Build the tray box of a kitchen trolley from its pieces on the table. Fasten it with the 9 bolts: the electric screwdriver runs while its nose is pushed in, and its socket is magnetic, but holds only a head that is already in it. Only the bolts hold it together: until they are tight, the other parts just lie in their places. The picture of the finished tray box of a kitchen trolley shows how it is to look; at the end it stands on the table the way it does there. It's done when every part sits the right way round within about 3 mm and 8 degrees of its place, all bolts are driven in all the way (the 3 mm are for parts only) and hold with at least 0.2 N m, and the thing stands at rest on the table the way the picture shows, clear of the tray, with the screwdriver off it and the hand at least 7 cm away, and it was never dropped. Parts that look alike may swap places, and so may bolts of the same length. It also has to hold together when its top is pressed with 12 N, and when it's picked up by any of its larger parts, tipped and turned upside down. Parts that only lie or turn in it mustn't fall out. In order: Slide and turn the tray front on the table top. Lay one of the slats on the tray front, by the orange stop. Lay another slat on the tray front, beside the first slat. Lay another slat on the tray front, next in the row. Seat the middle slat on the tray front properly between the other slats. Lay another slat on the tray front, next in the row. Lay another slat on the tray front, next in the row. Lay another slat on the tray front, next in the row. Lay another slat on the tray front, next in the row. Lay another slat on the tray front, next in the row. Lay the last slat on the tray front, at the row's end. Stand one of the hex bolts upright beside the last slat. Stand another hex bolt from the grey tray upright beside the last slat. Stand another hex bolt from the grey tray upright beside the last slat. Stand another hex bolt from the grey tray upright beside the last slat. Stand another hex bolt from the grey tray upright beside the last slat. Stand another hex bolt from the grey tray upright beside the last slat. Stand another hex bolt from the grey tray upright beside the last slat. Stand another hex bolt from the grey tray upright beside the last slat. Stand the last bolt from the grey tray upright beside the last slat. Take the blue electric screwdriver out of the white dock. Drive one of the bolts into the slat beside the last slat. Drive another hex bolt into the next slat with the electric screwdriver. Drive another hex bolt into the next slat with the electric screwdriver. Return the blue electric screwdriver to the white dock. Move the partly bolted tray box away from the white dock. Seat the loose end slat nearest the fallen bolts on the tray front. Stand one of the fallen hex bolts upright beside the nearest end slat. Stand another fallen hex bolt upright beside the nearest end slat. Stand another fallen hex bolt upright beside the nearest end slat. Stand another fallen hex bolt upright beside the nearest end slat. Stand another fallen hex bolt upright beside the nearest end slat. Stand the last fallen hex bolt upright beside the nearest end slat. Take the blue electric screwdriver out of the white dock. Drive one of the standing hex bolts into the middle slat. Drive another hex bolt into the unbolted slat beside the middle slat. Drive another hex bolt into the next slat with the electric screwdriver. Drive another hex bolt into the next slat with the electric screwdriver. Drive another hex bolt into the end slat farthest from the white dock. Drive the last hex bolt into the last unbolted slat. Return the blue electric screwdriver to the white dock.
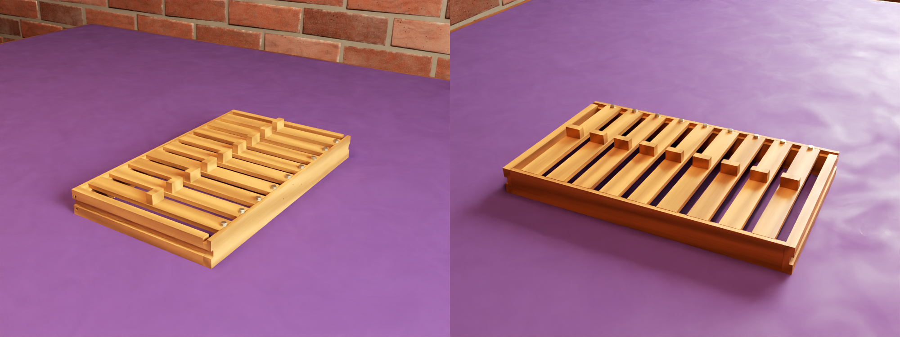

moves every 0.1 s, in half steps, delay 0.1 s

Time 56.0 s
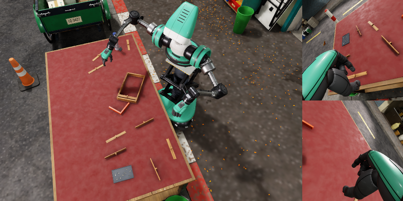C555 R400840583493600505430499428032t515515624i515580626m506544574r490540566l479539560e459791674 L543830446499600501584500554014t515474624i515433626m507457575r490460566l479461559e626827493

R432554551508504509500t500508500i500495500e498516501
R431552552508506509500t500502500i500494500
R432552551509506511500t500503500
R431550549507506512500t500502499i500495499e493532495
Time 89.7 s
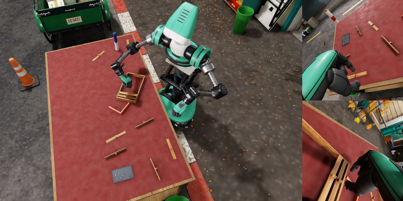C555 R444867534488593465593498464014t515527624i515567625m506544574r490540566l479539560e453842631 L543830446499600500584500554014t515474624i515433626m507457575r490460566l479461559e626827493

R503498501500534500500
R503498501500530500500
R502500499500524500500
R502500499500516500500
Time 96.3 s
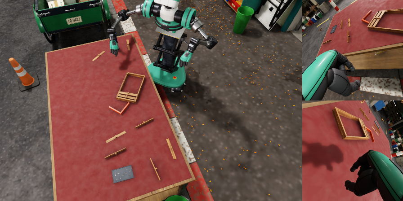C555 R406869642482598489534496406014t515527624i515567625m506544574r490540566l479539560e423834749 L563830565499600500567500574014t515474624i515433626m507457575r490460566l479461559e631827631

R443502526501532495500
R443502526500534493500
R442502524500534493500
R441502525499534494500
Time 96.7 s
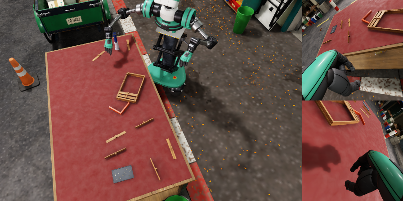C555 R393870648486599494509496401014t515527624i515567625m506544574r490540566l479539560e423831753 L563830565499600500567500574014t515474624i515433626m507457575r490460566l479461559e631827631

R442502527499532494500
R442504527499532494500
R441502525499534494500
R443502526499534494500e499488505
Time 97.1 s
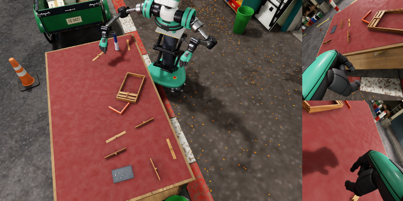C555 R380870653490599496484495401014t515527624i515567625m506544574r490540566l479539560e423829755 L563830565499600500567500574014t515474624i515433626m507457575r490460566l479461559e631827631

R443502526497534495500
R442504527497534495500
R442504527497534495500
R447502524497530495500
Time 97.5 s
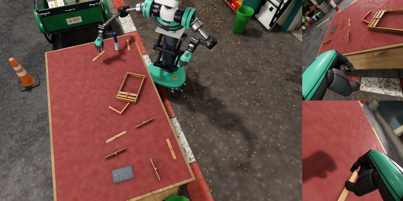C555 R368871659494600496459494409014t515527624i515567625m506544574r490540566l479539560e423827755 L563830565499600500567500574014t515474624i515433626m507457575r490460566l479461559e631827631

R453502523498526497500
R464502518499522498500
R476502511497516499500
R488500507
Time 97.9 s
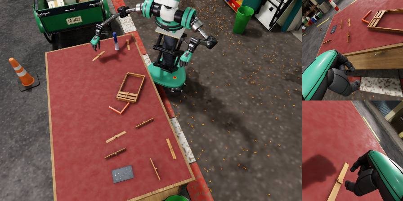C555 R359872663496600495443494418014t515527624i515567625m506544574r490540566l479539560e422828754 L563830565499600500567500574014t515474624i515433626m507457575r490460566l479461559e631827631

R495500503500502500500
hold
hold
hold
hold
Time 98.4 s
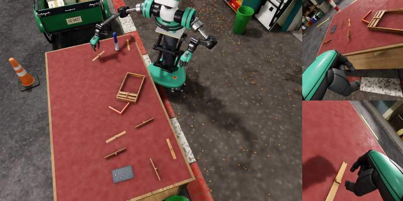C555 R358872664496600495442494419014t515527624i515567625m506544574r490540566l479539560e422828754 L563830565499600500567500574014t515474624i515433626m507457575r490460566l479461559e631827631

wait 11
R500502500
R500514500t500505499i500495499m500500499r500500499l500500499
R502530499500502500500t500510498i501490498m500500497r500500497l501500497
R501548497t501514496i502487496
R499556498500502500500t501510497m500500497r500500497l501501497
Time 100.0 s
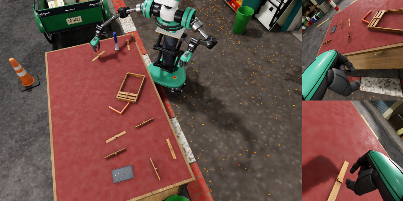C555 R358876663496600495441494420003t515534623i516560624m506544572r490540564l479539558e423829754 L563830565499600500567500574014t515474624i515433626m507457575r490460566l479461559e631827631

R499552498t500492502i499508502m500500502r500500502l500500502
R500540500i498510504m500500502r500500502l500500502
R502528499t499490503i498509503m500500502r500500502
R500518500m500500502r500500502l500500501
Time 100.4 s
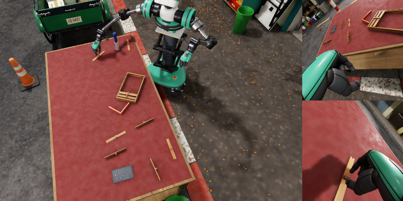C555 R358887663497600495440494420009t516530624i515564625m506544573r490540565l479539558e424834752 L563830565499600500567500574014t515474624i515433626m507457575r490460566l479461559e631827631

R500514500
R500512500l500500501
R501510502
hold
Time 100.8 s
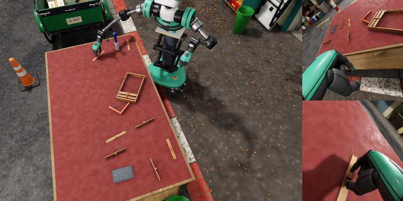C555 R358890663496600495440494420012t515528625i515565625m507544574r490540566l479539559e425835751 L563830565499600500567500574014t515474624i515433626m507457575r490460566l479461559e631827631

hold
R498502501
hold
R500502500
Rt499501500i500498500
Rt500505500i501495500
Rt500505500i501495500
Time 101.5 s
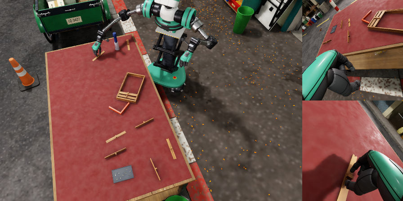C555 R358890663496600495440494420011t515528624i515565626m507544574r490540566l479539560e425835751 L563830565499600500567500574014t515474624i515433626m507457575r490460566l479461559e631827631

Rt500506500i501494500
Rt500505500i500495500
Rt500506500i500495500
Rt500506500i501494500
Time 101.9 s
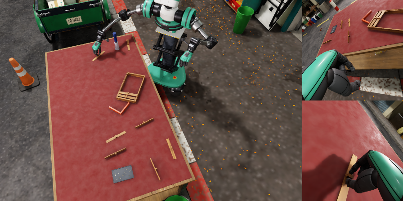C555 R358890663496600495440494420003t515533625i516558626m507544574r490540566l479539560e425835751 L563830565499600500567500574014t515474624i515433626m507457575r490460566l479461559e631827631

Rt500506500i500499500
Rt500503499i501497499
Rt500507497i501492497m500500498r500501498l500500499
Rt500509497i501490497m500500497r500500497l500500497
Rm500500497r500500497
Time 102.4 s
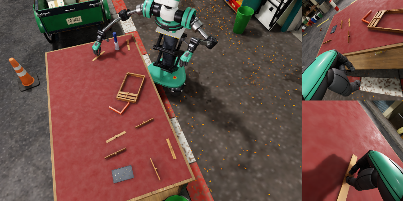C555 R358890663496600495440494420000t515537625i516556626m507544574r490540566l479539559e425835751 L563830565499600500567500574014t515474624i515433626m507457575r490460566l479461559e631827631

Rm500500497r500500497l501500497
Rm500500497r500500497
Rt501508497m500500497r500500497l501501498
Rm500500497r500500497l500500498
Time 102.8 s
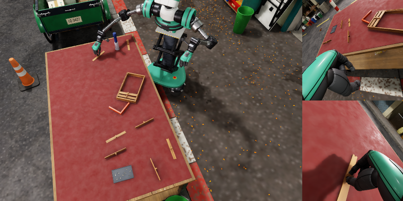C555 R358890663496600495440494420000t515537625i516556626m507544570r490540562l479539556e425835751 L563830565499600500567500574014t515474624i515433626m507457575r490460566l479461559e631827631

R500500500m500500497l500500498
R500496500m500500497r500501498l500501498
R500486500
R500466500m500501498l500501499
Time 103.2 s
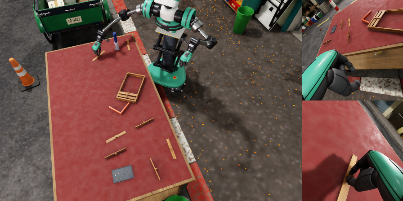C555 R358890663496600495440494420000t515537624i516555626m507544566r490541559l479540553e425835751 L563830565499600500567500574014t515474624i515433626m507457575r490460566l479461559e631827631

R500446500r500501499
R500426500
R500420500r500501499
R500434500
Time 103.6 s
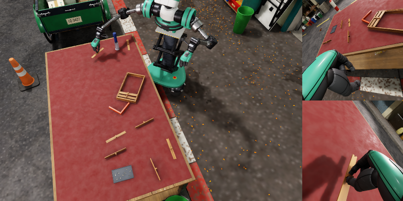C555 R357877663496600495440494420000t515537624i516555626m507545564r490542558l479541552e423831753 L563830565499600500567500574014t515474624i515433626m507457575r490460566l479461559e631827631

R500456500
R500478500
hold
hold
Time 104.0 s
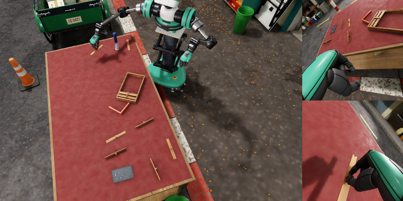C555 R357869663496600495440494420000t515537624i516555626m507545564r490542557l479541552e422828754 L563830565499600500567500574014t515474624i515433626m507457575r490460566l479461559e631827631

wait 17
Rt502509498
hold
hold
hold
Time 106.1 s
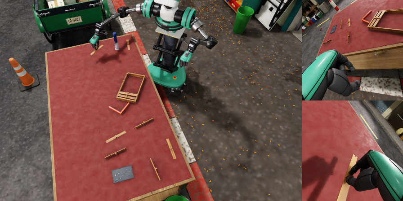C555 R358869663496600495440494420000t516537625i516555626m507545564r490542557l479541552e422828754 L563830565499600500567500574014t515474624i515433626m507457575r490460566l479461559e631827631

B501501500
B503503500
B505506500
Rt501508497 B508510500
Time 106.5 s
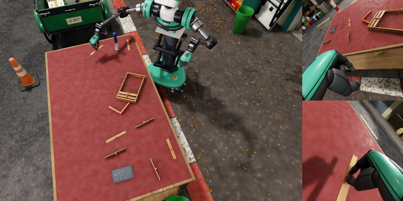C555 R358869663496600495440494420000t516537625i516555626m507545564r490542557l479541552e423828753 L563830565499600500567500574014t515474624i515433626m507457575r490460566l479461559e632827631

B511514500
B514517500
B517520500
B520523500
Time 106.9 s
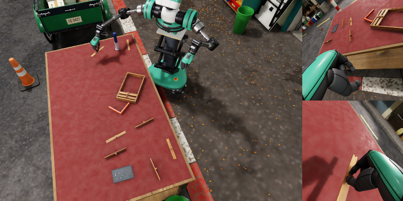C555 R361869655496600495440494420000t516537625i516555626m507545564r490542557l479541552e427828743 L567830557499600500567500574014t515474624i515433626m507457575r490460566l479461559e636827621

B522526500
B525529500
B527532500
B529535500
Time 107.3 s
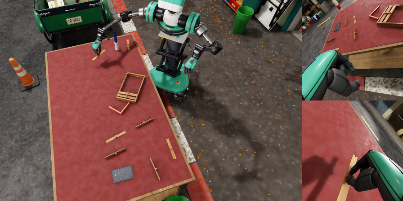C555 R366869642496600495440494420000t516537625i516555626m507545564r490542557l479541552e431828733 L572830545499600500567500574014t515474624i515433626m507457575r490460566l479461559e640827611

B532538500
B534540500
B535542500
B537543500
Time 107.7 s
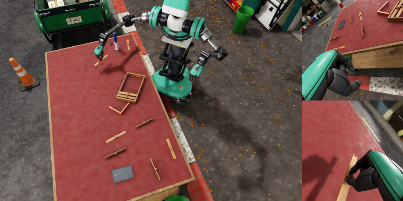C555 R375869623496600495440494420000t516537625i516555626m507545564r490542557l479541552e439828713 L580830525499600500567500574014t515474624i515433626m507457575r490460566l479461559e648827591

B539545500
B540547500
B541549499
B542550499
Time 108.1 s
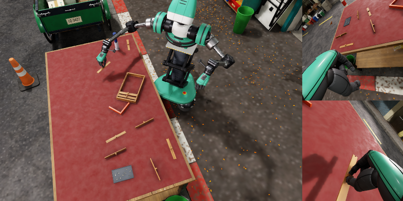C555 R384869599496600495440494420000t516537625i516555626m507545564r490542557l479541552e449828690 L590830501499600500567500574014t515474624i515433626m507457575r490460566l479461559e658827568

B543551500
B543551500
B544552500
B544552500
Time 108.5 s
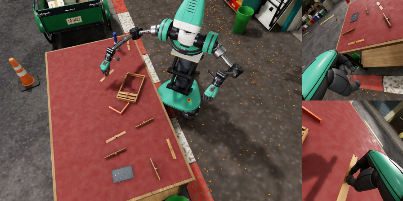C555 R396869573496600495440494420000t516537625i516555626m507545564r490542557l479541552e460828663 L601830475499600500567500574014t515474624i515433626m507457575r490460566l479461559e669827541

B544552500
B544552500
B543552500
B542551500
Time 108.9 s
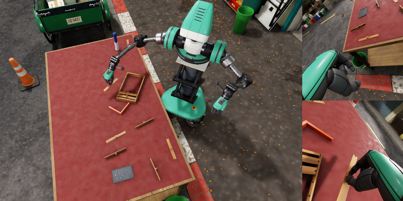C555 R407869546496600495440494420000t516537625i516555626m507545564r490542557l479541552e472828636 L613830447499600500567500574014t515474624i515433626m507457575r490460566l479461559e681827514

B542549500
B542548500
B540547500
B538546500
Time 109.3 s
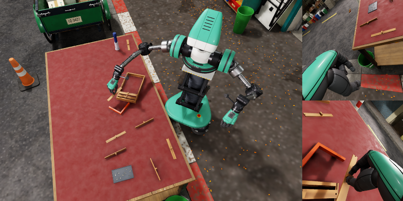C555 R418869519496600495440494420000t516537625i516555626m507545564r490542557l479541552e483828610 L624830421499600500567500574014t515474624i515433626m507457575r490460566l479461559e692827487

Rt500508498 B537544500
B535542500
B533539500
B532537500
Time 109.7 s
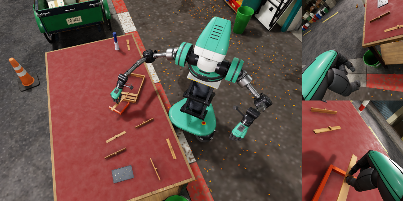C555 R428869496496600495440494420000t515537625i516555626m507545564r490542557l479541552e493828587 L634830398499600500567500574014t515474624i515433626m507457575r490460566l479461559e702827464

B530535500
Rt501508498 B527532500
B524529500
B522526500
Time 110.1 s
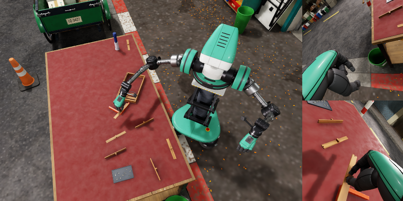C555 R436869478496600495440494420000t515537625i516555626m507545564r490542557l479541552e500828568 L641830379499600500567500574014t515474624i515433626m507457575r490460566l479461559e709827446

B520523500
B517520500
B514517499
B511513500
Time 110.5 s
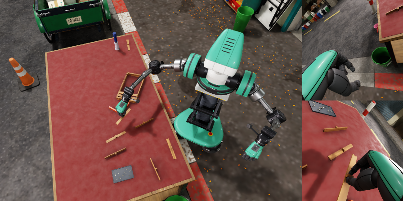C555 R441869465496600495440494420000t515537625i516555626m507545564r490542557l479541552e506828556 L646830367499600500567500574014t515474624i515433626m507457575r490460566l479461559e715827434

B508510500
B505506500
B503503500
hold
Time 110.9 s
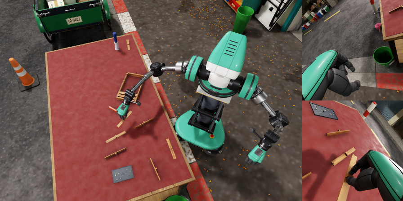C555 R443869460496600495440494420000t515537625i516555626m507545564r490542557l479541552e508828551 L648830362499600500567500574014t515474624i515433626m507457575r490460566l479461559e717827428

hold
Rt502509497
hold
hold
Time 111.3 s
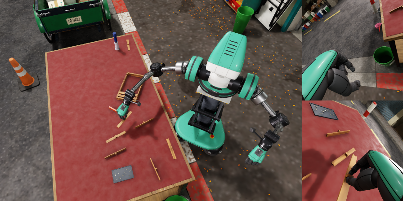C555 R443869460496600495440494420000t515537625i516555626m507545564r490542557l479541552e508828550 L648830362499600500567500574014t515474624i515433626m507457575r490460566l479461559e717827428

hold
Rt501508498
hold
hold
hold
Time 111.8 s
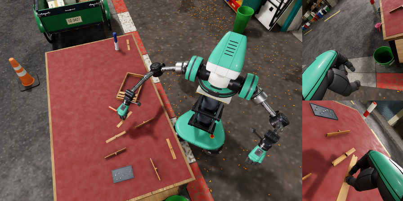C555 R443869460496600495440494420000t516537625i516555626m507545564r490542557l479541552e508828550 L648830362499600500567500574014t515474624i515433626m507457575r490460566l479461559e717827428

R501500502
R501500509500504500500
R500498521500508500500
R500498539500516500500
R500498556500522500500e501428555
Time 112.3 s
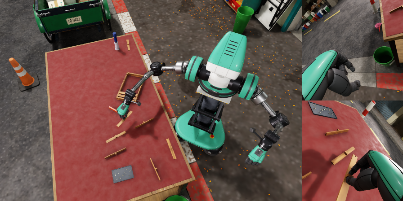C555 R443870462496600495438494422000t516537625i516555626m507545564r490542557l479541552e508826553 L648830362499600500567500574014t515474624i515433626m507457575r490460566l479461559e717827428

R502498552500522500500e494368542
R507498540500518500500e495340512
R503498542500518500500e504364495
R503500542499518498500
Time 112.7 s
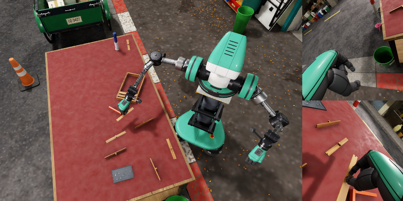C555 R443869473495600496427493432000t516537625i516555626m507545564r490542557l479541552e508802561 L648830362499600500567500574014t515474624i515433626m507457575r490460566l479461559e717827428

R501498562499524498500
R500504581502532499500
R501500585502536499500
R502500584500536500500
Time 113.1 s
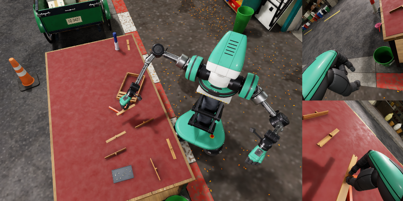C555 R444870485495600496416494447000t516537625i516555626m507545564r490542557l479541552e511783561 L648830362499600500567500574014t515474624i515433626m507457575r490460566l479461559e717827428

R504500583500536500500
R502500584502536499500
R502500584502534499500
R502502584502534499500
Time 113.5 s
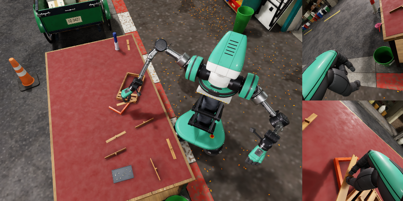C555 R444870503494600498404494471000t516537625i516555626m507545564r490542557l479541552e517775565 L649830362499600500567500574014t515474624i515433626m507457575r490460566l479461559e717827428

R504502583500536500500
R503500581500536500500
R503498581502534499500
R503500581502534499500
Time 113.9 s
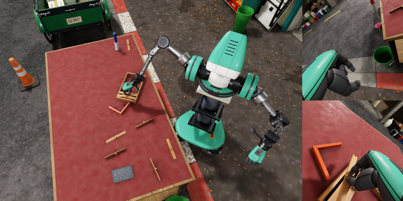C555 R445870522494600499400494497000t516537625i516555626m507545564r490542557l479541552e521771569 L648830362499600500567500574014t515474624i515433626m507457575r490460566l479461559e717827428

R502506571502534499500
R502512559502530499500
R502522540502518499500
R501528522
